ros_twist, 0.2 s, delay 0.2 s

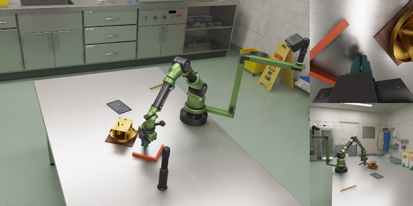R 402 -159 19, -19 -17 -97, -39 -89 24, 8. Camera 1715 333 1079, -82 -28 -50, -36 93 7

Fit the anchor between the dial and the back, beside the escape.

twist: {linear: {x: 0.000, y: 0.000, z: -0.005}, angular: {x: 0.00, y: 0.00, z: 0.00}}
gripper: {position: 0.009}
